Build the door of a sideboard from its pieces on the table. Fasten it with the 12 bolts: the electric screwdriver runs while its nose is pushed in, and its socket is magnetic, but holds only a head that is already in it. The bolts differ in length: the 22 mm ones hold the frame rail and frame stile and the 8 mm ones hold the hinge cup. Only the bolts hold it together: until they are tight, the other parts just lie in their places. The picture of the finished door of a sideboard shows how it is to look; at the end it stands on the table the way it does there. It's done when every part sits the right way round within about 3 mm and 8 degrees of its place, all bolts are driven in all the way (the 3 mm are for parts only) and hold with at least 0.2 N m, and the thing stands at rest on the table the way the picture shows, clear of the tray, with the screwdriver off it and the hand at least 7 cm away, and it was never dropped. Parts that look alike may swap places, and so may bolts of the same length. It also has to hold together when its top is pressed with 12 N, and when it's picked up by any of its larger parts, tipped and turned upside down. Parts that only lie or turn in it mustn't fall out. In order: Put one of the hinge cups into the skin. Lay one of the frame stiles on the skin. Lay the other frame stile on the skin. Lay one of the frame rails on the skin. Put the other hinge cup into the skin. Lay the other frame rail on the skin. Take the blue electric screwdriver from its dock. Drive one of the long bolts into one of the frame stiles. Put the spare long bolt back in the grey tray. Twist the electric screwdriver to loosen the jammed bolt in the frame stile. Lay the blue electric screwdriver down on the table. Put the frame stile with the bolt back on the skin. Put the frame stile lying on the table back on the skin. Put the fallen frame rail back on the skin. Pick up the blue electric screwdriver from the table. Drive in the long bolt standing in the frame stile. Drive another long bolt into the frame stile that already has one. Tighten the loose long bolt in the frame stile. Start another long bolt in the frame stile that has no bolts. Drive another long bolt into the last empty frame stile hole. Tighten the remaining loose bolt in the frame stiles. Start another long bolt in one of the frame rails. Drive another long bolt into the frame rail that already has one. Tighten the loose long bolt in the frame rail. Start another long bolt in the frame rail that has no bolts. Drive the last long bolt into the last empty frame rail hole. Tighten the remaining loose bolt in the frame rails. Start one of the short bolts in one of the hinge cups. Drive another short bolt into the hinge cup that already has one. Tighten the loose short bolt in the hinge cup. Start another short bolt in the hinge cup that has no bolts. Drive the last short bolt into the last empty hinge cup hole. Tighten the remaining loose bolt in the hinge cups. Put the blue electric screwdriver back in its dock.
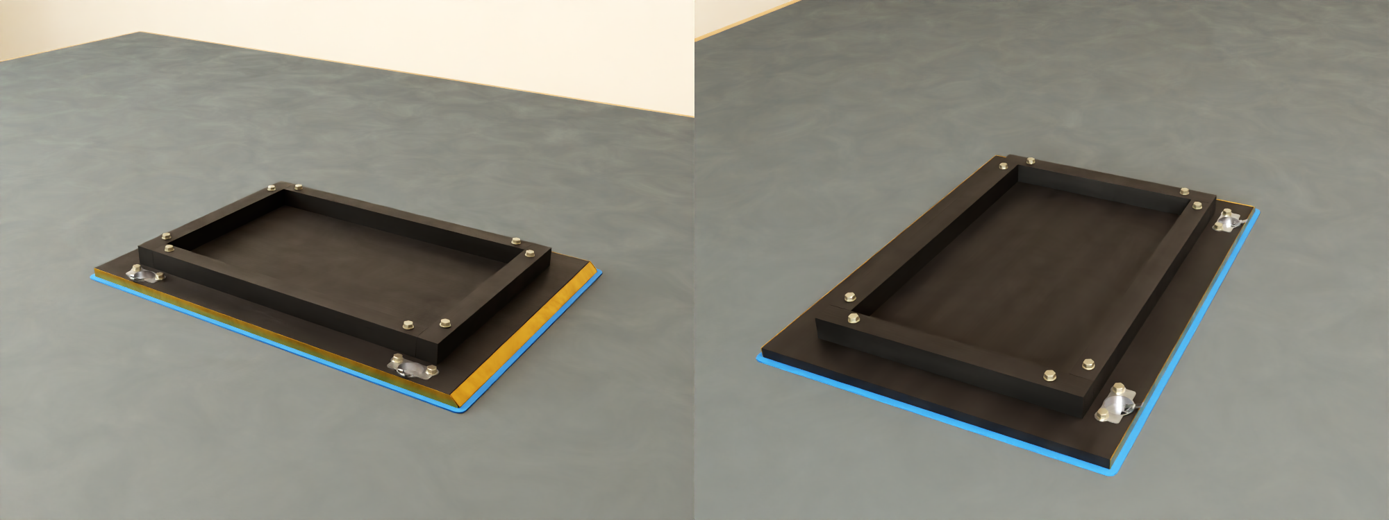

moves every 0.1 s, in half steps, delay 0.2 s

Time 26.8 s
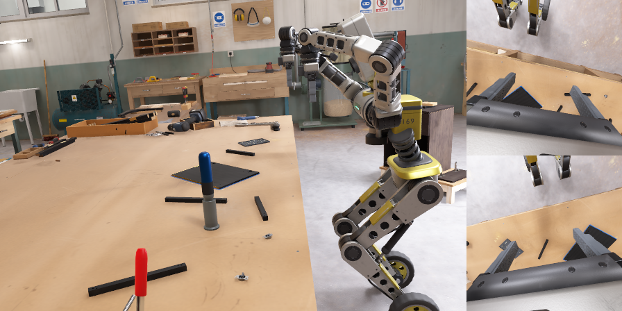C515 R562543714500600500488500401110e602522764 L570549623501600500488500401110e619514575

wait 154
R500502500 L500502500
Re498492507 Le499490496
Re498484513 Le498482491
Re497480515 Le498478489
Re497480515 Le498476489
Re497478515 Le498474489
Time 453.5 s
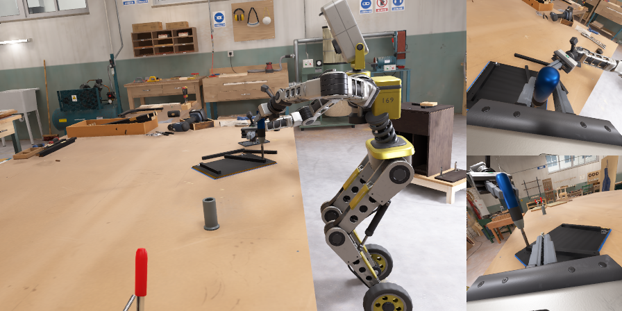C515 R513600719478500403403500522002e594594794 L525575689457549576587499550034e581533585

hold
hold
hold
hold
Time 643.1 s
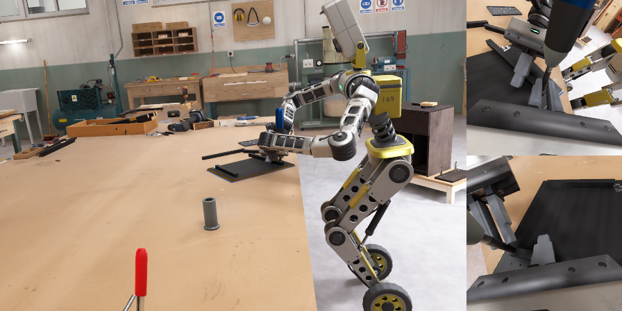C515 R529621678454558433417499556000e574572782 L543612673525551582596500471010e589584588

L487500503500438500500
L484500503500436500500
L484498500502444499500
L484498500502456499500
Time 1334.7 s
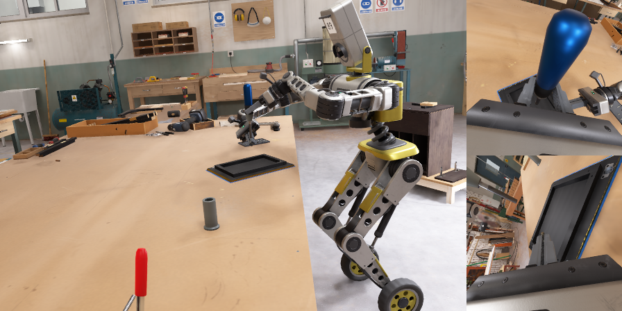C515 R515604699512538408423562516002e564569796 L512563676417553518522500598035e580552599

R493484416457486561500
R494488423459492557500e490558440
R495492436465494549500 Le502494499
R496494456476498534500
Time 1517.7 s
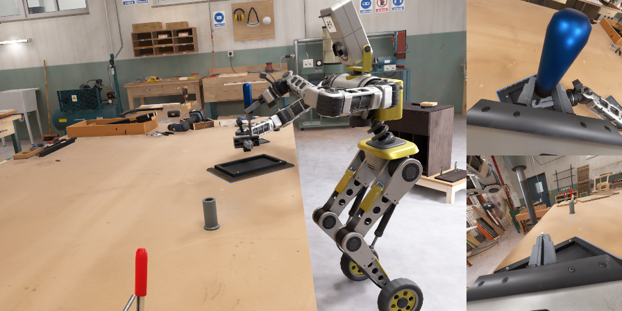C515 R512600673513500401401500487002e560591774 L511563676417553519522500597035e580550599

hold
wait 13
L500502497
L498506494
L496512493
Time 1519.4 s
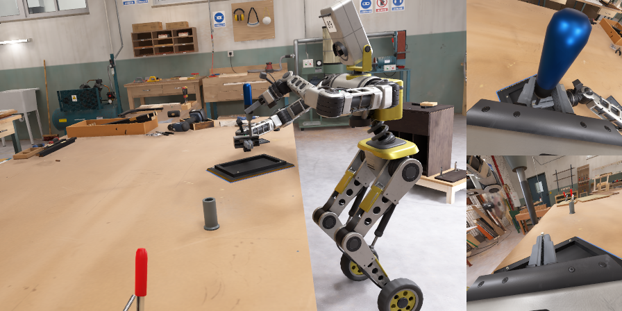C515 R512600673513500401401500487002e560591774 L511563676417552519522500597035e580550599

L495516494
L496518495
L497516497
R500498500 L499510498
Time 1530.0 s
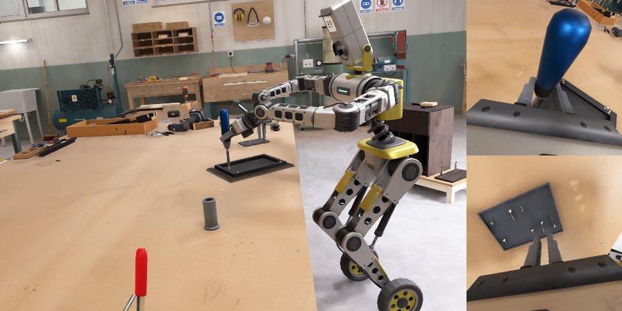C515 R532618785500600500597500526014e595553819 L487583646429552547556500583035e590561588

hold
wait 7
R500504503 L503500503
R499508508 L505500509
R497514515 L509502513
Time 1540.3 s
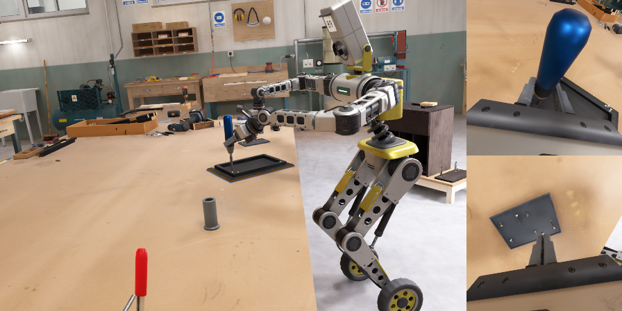C515 R531612789500600499597500526002e596552820 L490589650429552547556500583035e591564588

R491498434474452504500
R487496418468442506500 L502500499
R487494411465438509500
R485492407464436513500 L500502500
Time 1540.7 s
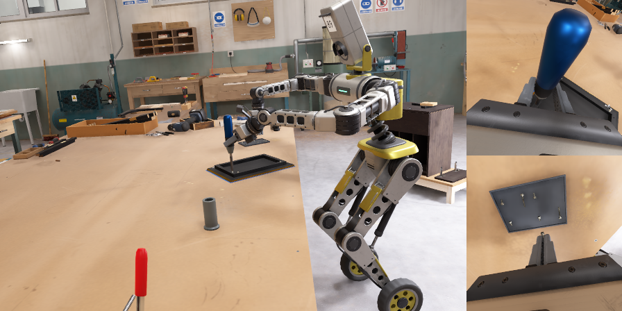C515 R530612779501599488588505547002e594553819 L490589650429552547556500583035e591564588

R485492407462436517500
R485490407463438521500 L501500502
R487490408461440526500 L503502500
R488488410461442528500e470506484
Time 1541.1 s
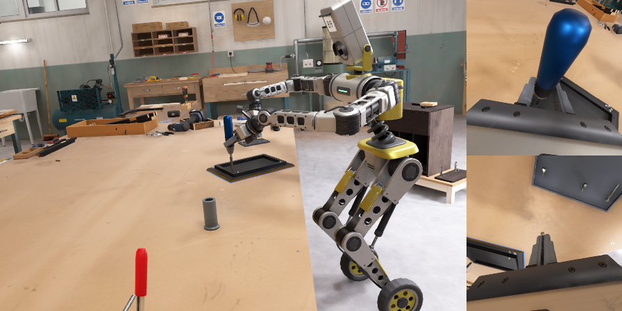C515 R527611760504593464557528578002e587554816 L490590650429552547556500583035e591564588

R487490411461444534500
R484490411460446537500 L500504500
R485492410460448540500 L500506500
R484490408460452543500 L500508500
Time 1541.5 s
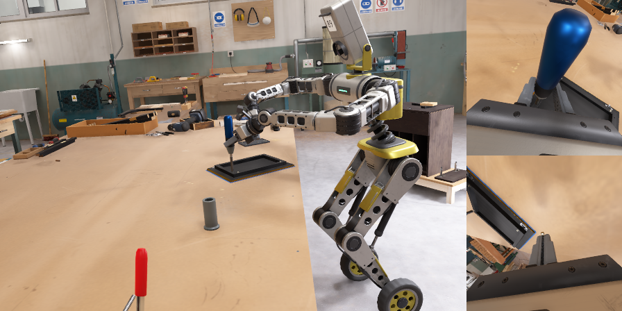C515 R524608740507581441512558581002e580556812 L490590650429552547556500583035e591564587

R485492410458456547500 L501510502
R484492411458460549500 L501510502500500497500
R481492414459464551500 L501512502
R483490414459466554500e469542461 L500512500
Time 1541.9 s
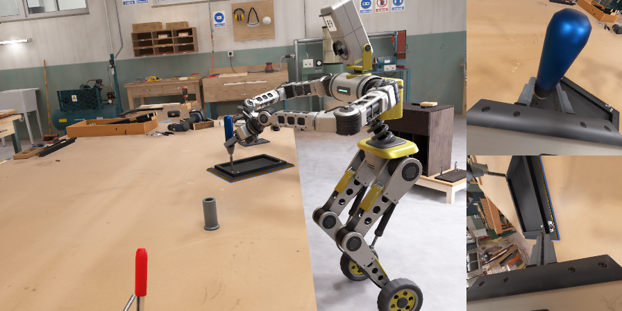C515 R521607721510563423466575556002e573562806 L490590650429552547556501583035e591564588

R486488414459470557500
R486488414458474558500 L501510502499500496500
R485488415456478559500 L501510502
R486488417457482561500
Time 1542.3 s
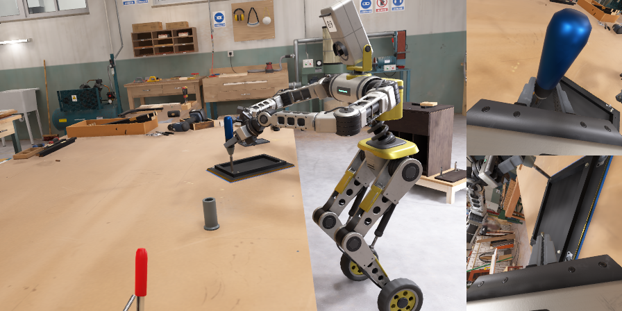C515 R518604702511541409427566521002e566571798 L490590650429552547555500583035e591565588

R487486418459486562500
R489488423462492557500 L500512500
R489490433467494547500
R492494451476498534500 L501512502
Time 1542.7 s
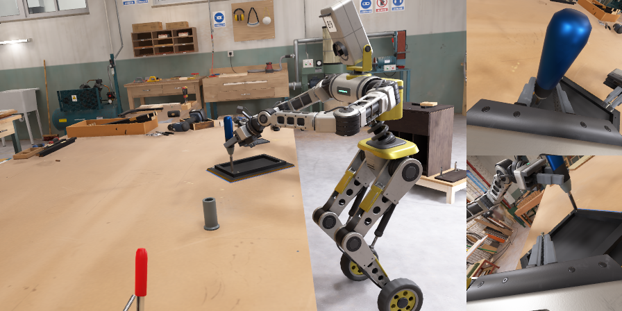C515 R515602684512516402405530493002e563585785 L490590650429552547555500583035e591564588

R495496470486500523500
R497500487
L503512500
hold
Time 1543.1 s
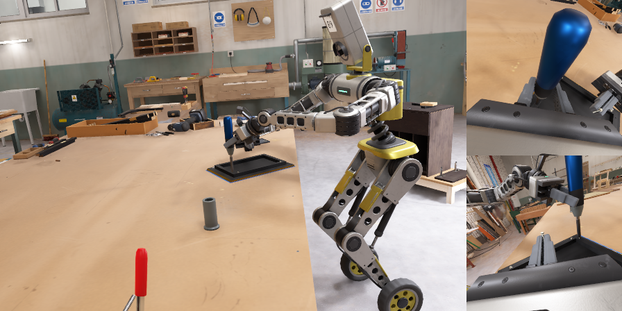C515 R513600674513501401401503487002e562593773 L490591650429553547555500583035e591564588

hold
hold
hold
hold
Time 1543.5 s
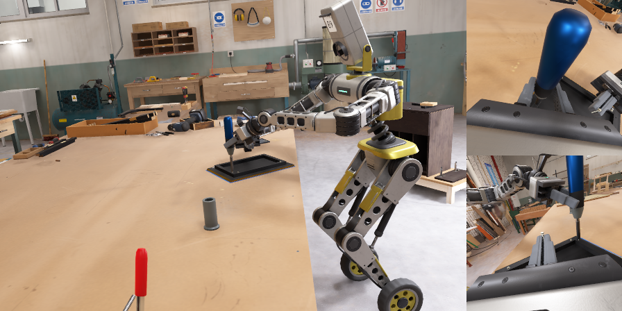C515 R513600673513500401401500487002e562594773 L490591650429552547555501583035e591565588

hold
hold
hold
hold
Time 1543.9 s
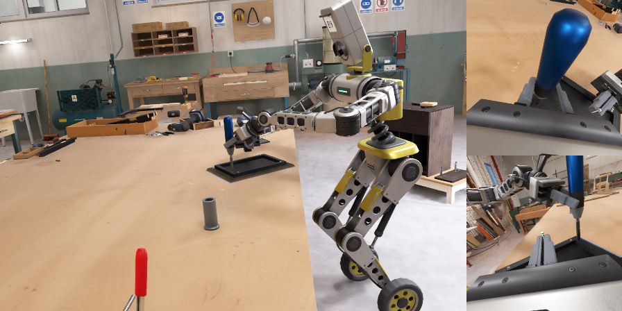C515 R513600673513500401401500487002e562594773 L490591650429552547555501583035e591565588

hold
hold
hold
hold
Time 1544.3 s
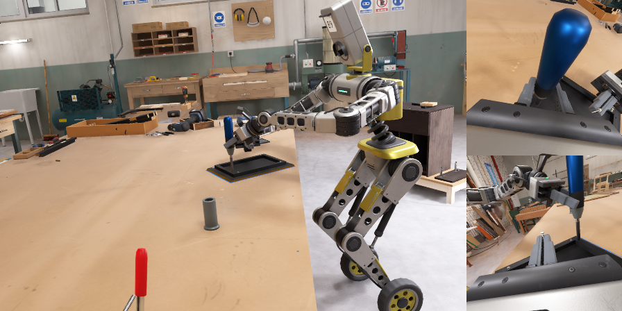C515 R513600673513500401401500487002e562594773 L490591650429552547555500583035e591565588

hold
hold
hold
hold
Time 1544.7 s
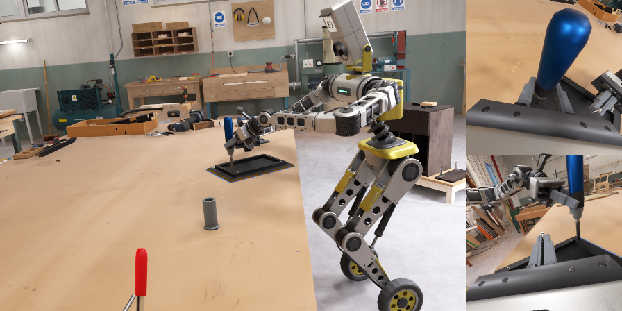C515 R513600673513500401401500487002e562594773 L490591650429552547555500583035e591565588

hold
hold
hold
hold
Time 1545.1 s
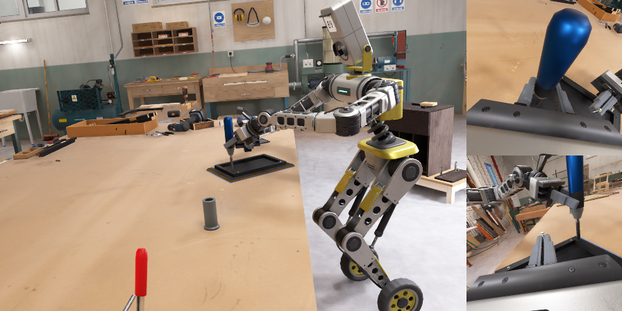C515 R513600673513500401401500487002e562594773 L490591650429552547555500583035e591565588

L501506502
L501500502
L501492502
L503486500
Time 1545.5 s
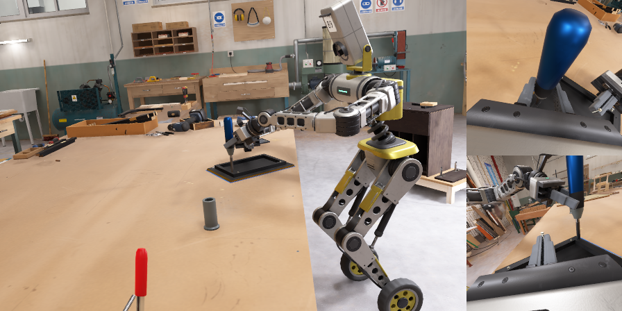C515 R513600673513500401401500487002e562594773 L490591650429552547555500583035e591565588

R500498500 L503482500
L503480500
hold
hold
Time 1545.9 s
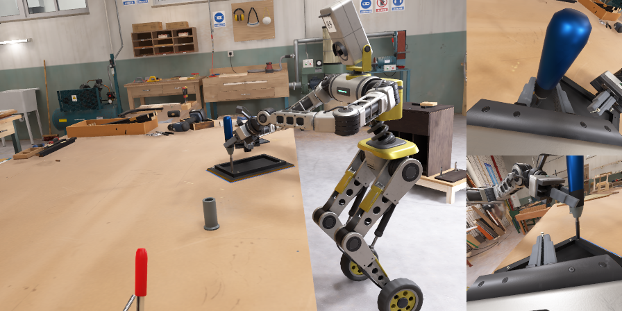C515 R513600673513500401401501487002e562594773 L490590650429553547555500583035e591564588

hold
hold
hold
hold
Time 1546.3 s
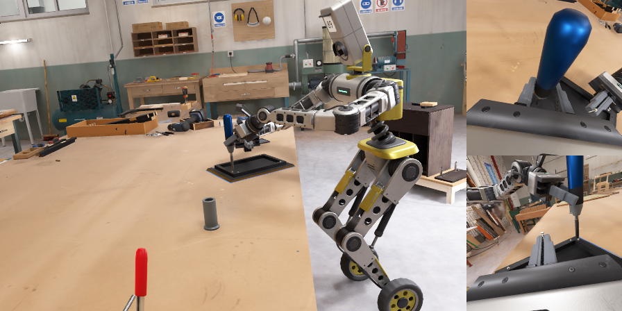C515 R513600673513500401401500487002e562593773 L490589650430554547555500583035e591563588

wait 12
L500492500
L500482500
L504468505
L509458511500496500500
L520452520498490501500
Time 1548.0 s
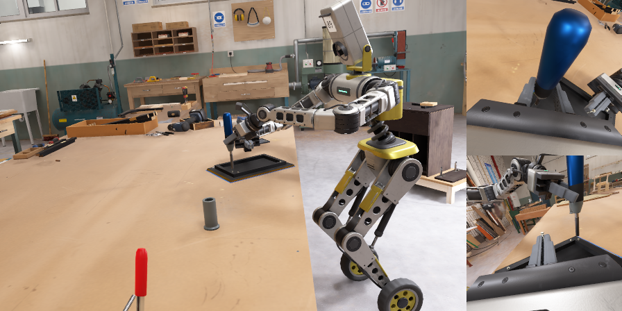C515 R513600673513500401401500487002e562594773 L490586650430554547555500583035e591563588

L532448533498486501500
L541448547500482500500
L544448557501478502500
L547448563501478502500
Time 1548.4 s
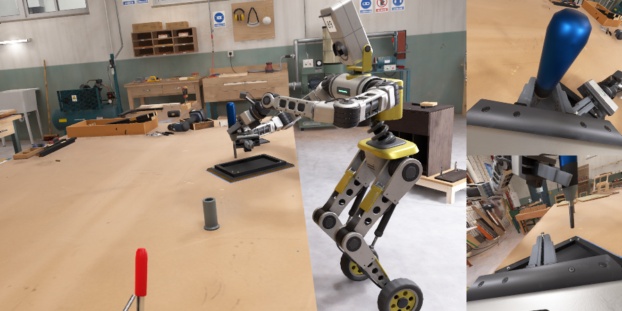C515 R513600673513500401401500487002e562594773 L495576655426554541549501587035e590558587

L548450562501478502500
L546456556501478502500e472470535
Re499496498 L543462550501478502500
R500500500 L535476541501482502500e476478534
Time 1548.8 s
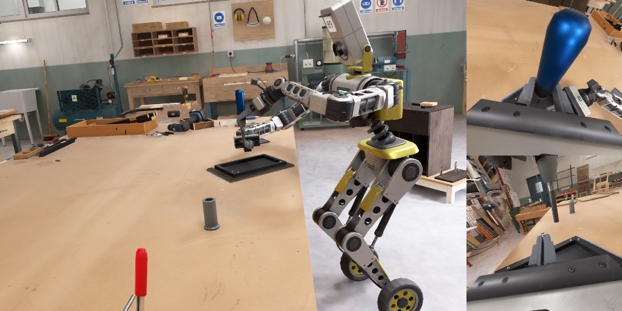C515 R513600673513500401401500487002e562594773 L505566668420553528534501594034e586553592

Re500490494 L525484529501488502500
L513504515
L504502505
L501510502
